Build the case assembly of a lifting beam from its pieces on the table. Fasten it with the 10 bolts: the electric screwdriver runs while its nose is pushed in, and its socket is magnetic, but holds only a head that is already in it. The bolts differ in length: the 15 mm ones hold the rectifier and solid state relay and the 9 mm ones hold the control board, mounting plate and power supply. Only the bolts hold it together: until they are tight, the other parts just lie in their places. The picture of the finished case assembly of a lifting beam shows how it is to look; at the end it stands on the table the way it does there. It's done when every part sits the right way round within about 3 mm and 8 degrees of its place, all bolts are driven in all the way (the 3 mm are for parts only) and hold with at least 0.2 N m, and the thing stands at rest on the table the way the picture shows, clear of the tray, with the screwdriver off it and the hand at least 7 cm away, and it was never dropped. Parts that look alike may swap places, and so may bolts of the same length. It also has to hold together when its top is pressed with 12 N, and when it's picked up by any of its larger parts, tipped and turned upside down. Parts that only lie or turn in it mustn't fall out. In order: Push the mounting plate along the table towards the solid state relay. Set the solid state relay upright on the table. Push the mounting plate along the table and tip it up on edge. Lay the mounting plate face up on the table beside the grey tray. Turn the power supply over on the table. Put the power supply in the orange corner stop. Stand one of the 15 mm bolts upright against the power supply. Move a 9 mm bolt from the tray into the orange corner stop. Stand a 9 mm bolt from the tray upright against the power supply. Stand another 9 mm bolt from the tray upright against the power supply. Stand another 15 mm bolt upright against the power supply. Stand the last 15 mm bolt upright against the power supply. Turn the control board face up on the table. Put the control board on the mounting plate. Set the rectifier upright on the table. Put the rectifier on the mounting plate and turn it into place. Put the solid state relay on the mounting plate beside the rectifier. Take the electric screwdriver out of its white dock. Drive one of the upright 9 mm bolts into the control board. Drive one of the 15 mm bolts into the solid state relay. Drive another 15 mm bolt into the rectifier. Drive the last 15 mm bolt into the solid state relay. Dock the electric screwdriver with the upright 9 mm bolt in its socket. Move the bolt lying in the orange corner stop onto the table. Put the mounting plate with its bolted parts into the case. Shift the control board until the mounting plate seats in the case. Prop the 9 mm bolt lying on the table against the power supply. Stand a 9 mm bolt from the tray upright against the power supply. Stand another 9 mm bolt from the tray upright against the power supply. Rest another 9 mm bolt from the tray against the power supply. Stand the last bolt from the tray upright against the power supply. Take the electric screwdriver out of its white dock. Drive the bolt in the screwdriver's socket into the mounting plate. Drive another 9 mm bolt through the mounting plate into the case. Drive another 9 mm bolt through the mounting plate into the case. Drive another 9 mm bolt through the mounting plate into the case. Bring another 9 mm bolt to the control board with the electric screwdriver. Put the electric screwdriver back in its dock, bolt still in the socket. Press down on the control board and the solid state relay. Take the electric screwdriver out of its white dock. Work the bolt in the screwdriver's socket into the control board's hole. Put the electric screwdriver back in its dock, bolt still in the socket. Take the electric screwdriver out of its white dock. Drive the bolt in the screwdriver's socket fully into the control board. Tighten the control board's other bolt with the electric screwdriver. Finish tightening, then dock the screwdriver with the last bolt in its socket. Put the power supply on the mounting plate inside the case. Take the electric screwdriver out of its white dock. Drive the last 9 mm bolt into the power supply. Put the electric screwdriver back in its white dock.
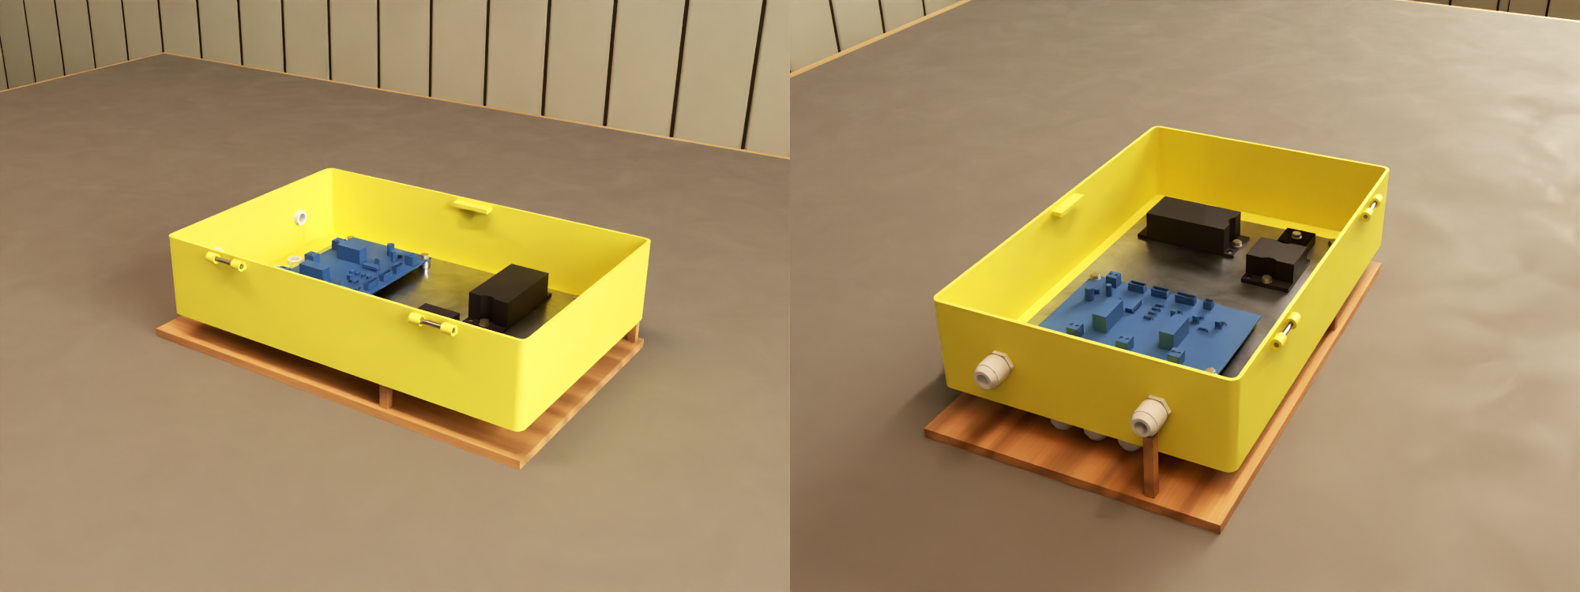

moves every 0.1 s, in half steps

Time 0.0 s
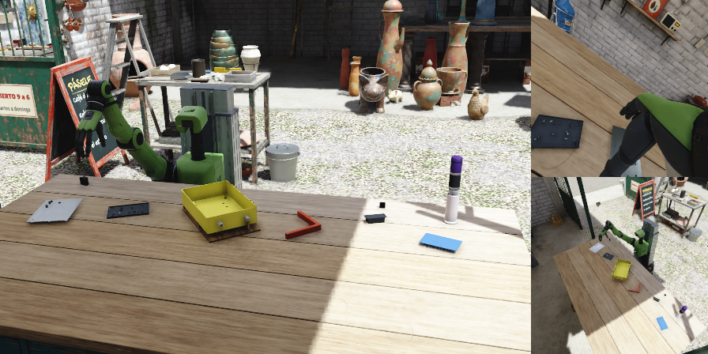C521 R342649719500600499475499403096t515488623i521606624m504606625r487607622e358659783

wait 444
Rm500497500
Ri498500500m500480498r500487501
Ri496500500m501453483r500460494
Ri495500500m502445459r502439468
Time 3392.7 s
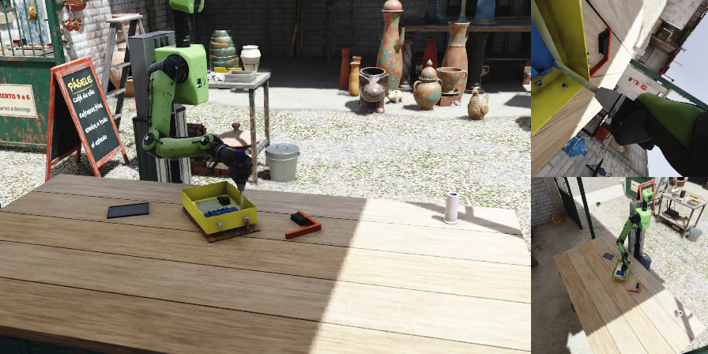C521 R475656654500512401599513502000t536562604i520535571m505534571r491530566e393654744

hold
Rm501509488
hold
hold
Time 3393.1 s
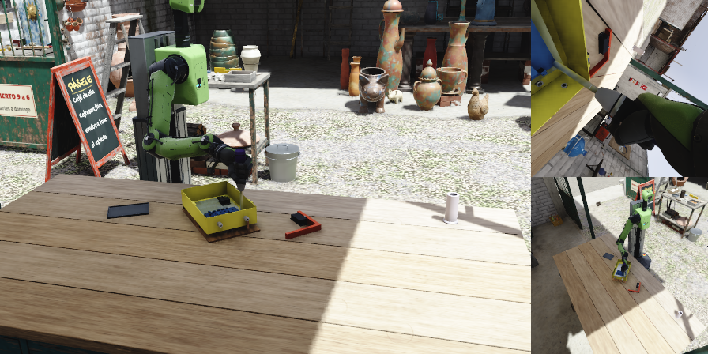C521 R475656654500512401599513502000t536562604i520535571m506534571r491530566e393654744

hold
hold
hold
hold
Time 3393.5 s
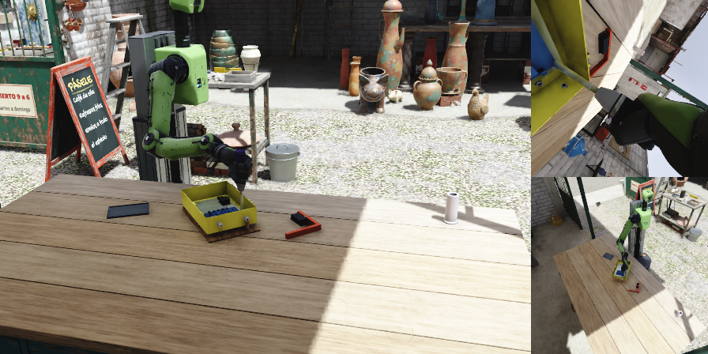C521 R475656654500512401599513502000t536562604i520535571m506534571r491530566e393654744

hold
hold
Ri502510484
hold
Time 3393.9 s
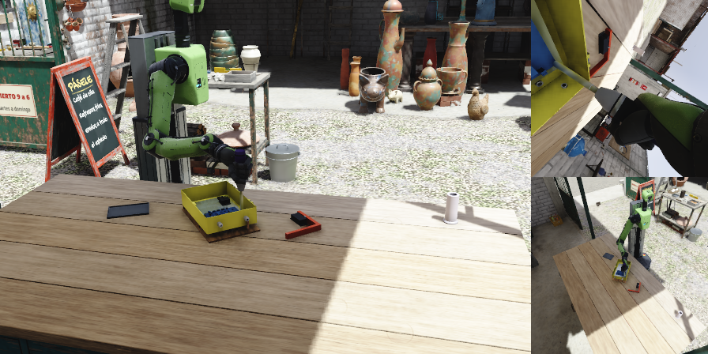C521 R475656654500512401599513502000t536562604i520535571m506534571r491530566e393654744

hold
hold
Rm500509487
hold
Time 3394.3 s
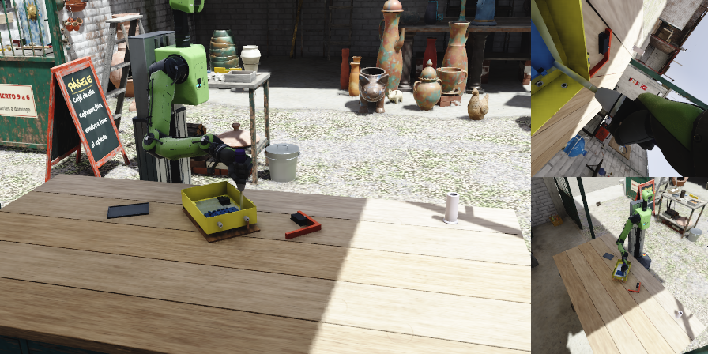C521 R475656654500512401599513502000t536562604i520535571m506534571r491530566e393654744

hold
hold
hold
hold
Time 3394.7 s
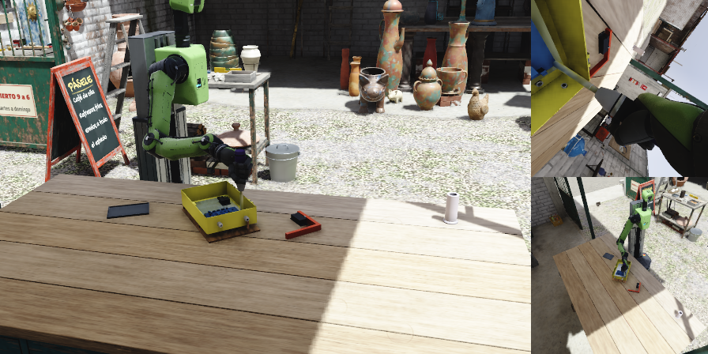C521 R475656654500512401599513502000t536562604i520535571m505534571r491530566e394654744

hold
hold
hold
hold
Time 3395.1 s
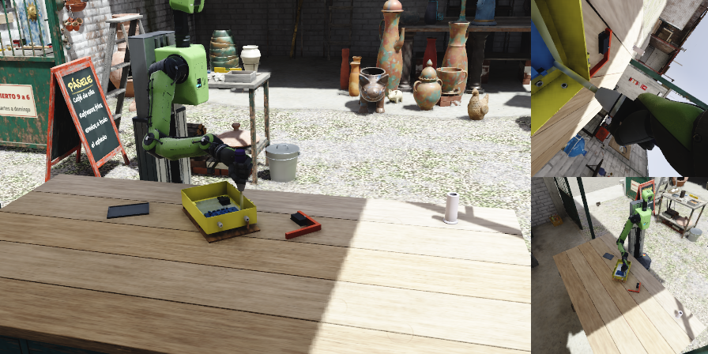C521 R475656654500512401599513502000t536562604i520535571m505534571r491530566e394654744

hold
hold
hold
hold
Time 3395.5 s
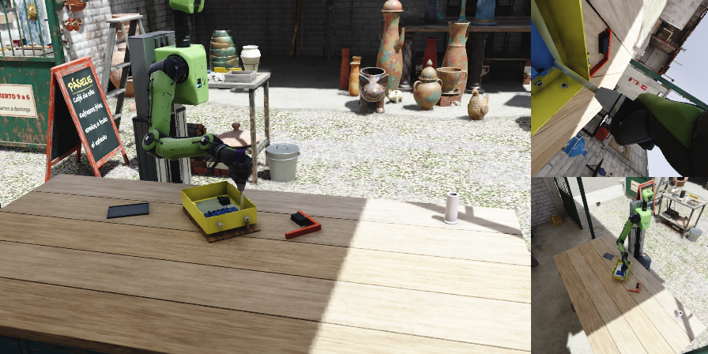C521 R475656654500512401599513502000t536562604i520535571m505534571r491530566e394654744

Ri501511485
hold
hold
Rt498504498
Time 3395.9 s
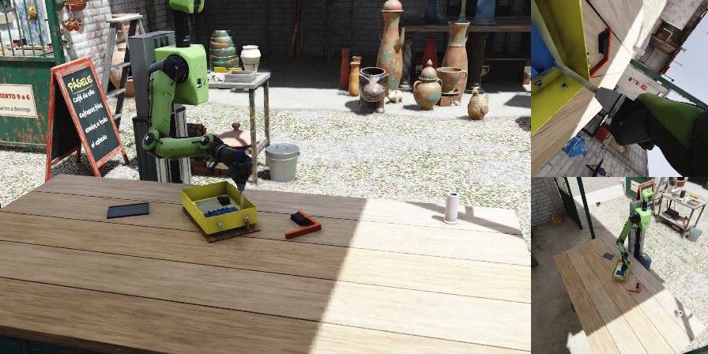C521 R475656654500512401599513502000t536562604i519535571m505534571r491530566e394654744

Rt498504497
Rt498505497
hold
Rt498506497
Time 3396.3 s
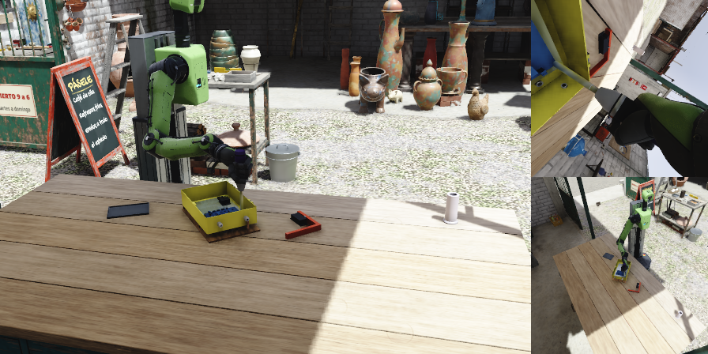C521 R475656654500512401599513502000t535563603i519535571m505534571r491530566e394654744

hold
hold
Rt498506496i502510484
hold
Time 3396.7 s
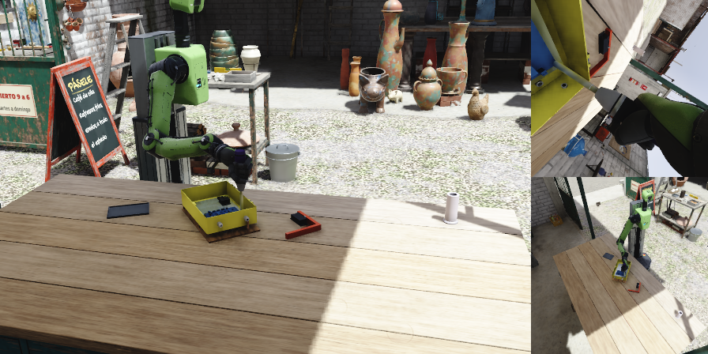C521 R475656654500512401599513502000t535564603i519535571m505534571r491530566e393654744

Rt497507496
hold
Rt497507496
hold
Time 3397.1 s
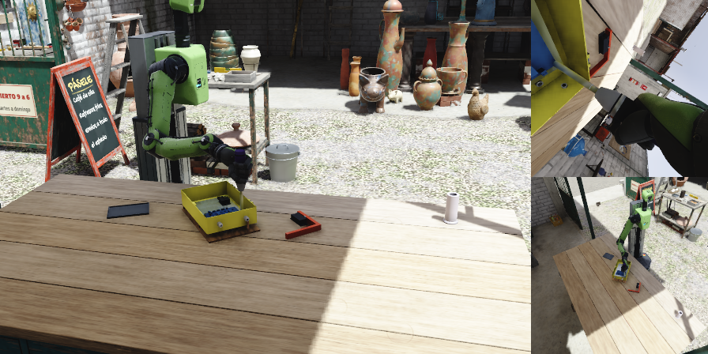C521 R475656654500512401599513502000t535564602i519535571m505534571r491530566e393654744

Rt497508495
hold
hold
hold
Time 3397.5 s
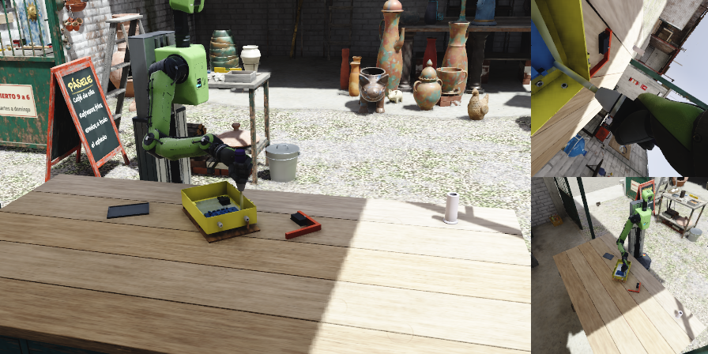C521 R475656654500512401599513502000t535564602i519535571m505534571r491530566e393654744

Rt498508495
Ri503510484r500511487
Rt498509495
hold
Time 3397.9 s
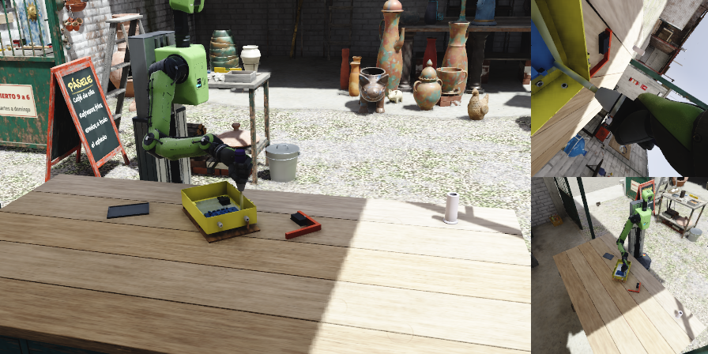C521 R475656654500512401599513502000t535564602i520535571m505534571r491530566e393654744

Rt498505497
Rt499502499r499511487
hold
Rt499502499
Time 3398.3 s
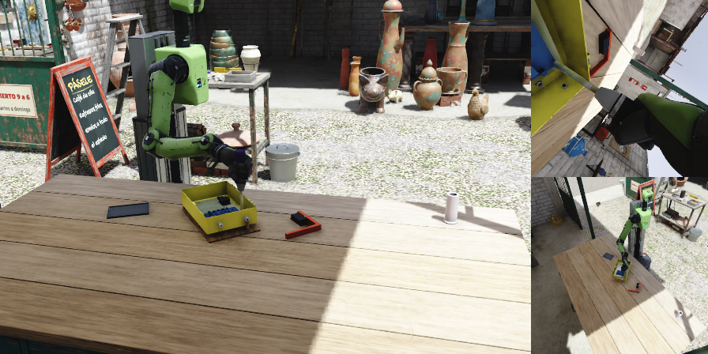C521 R475656655500512401599513502000t536563603i520535571m505534571r491530566e393654744

hold
hold
hold
Ri502511484
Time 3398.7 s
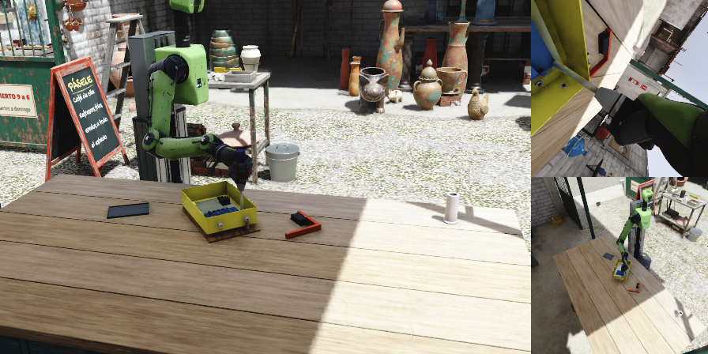C521 R475656654500512401599513502000t536562603i520535571m505534570r491530566e394654744

hold
hold
hold
hold
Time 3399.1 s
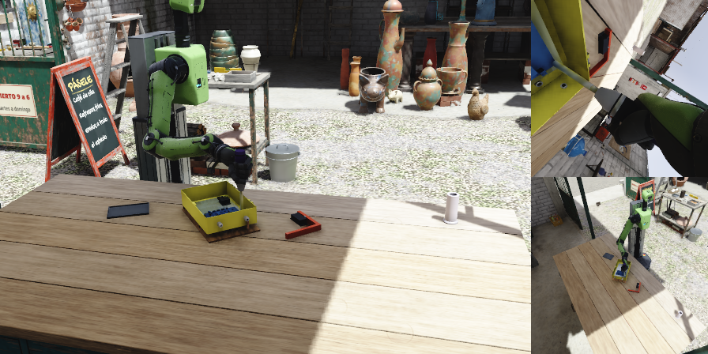C521 R475656654500512401599512502000t536562603i520535571m505534570r491530566e394654744

Ri501511484
hold
hold
hold
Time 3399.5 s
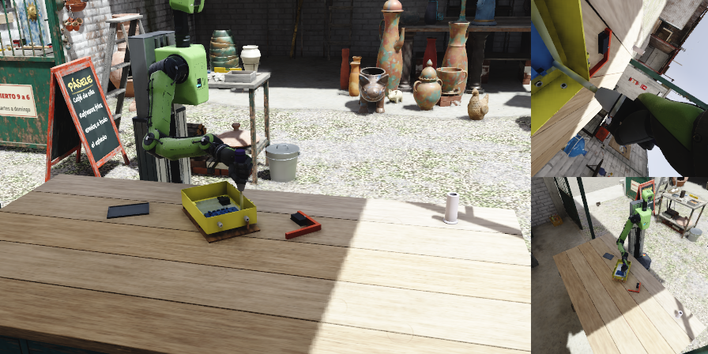C521 R475656654500512401599512502000t536563603i519535571m505534570r491530566e394654744

Ri502511485
Rr498511487
hold
hold
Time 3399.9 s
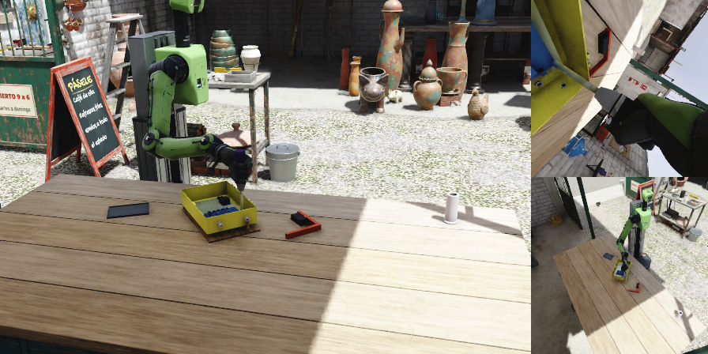C521 R475656654500512401599512502000t536563603i520535571m505534570r491530566e394654744

hold
hold
Rr499511487
hold
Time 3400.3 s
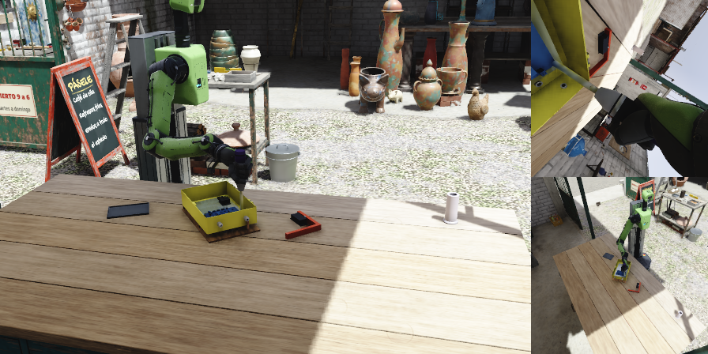C521 R475656654500512401599512502000t536563603i519535571m505534570r491530566e394654744

Rm500509488
hold
hold
Rr500511487
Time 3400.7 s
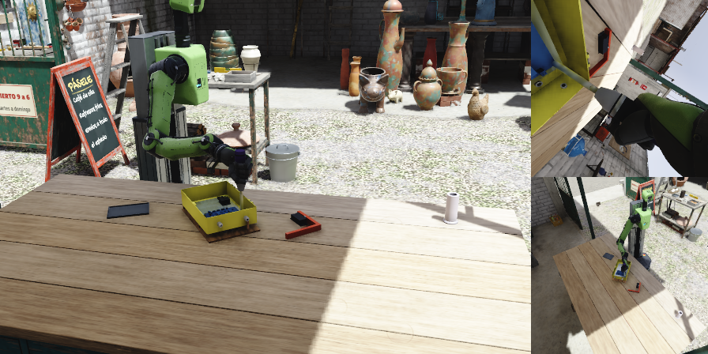C521 R475656654500512401599512502000t536563603i519535571m505534571r491530566e394654744

hold
hold
hold
hold
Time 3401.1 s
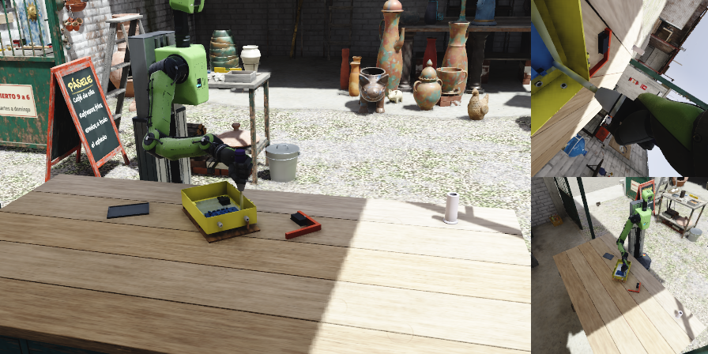C521 R475656654500512401599512502000t536563603i520535571m505534571r491530566e394654744

hold
hold
hold
Rm501509488
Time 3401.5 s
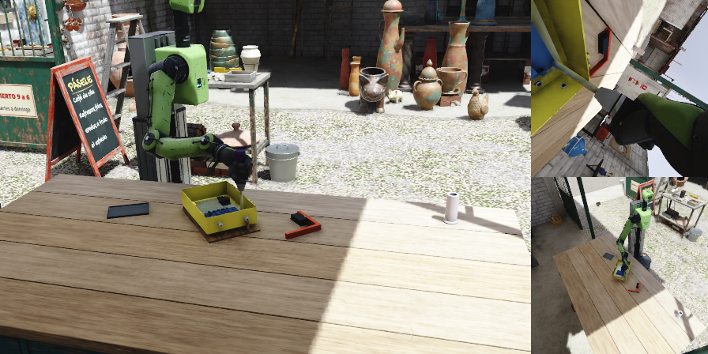C521 R475656654500512401599512502000t536563603i520535571m505534571r491530566e394654744

hold
hold
hold
hold
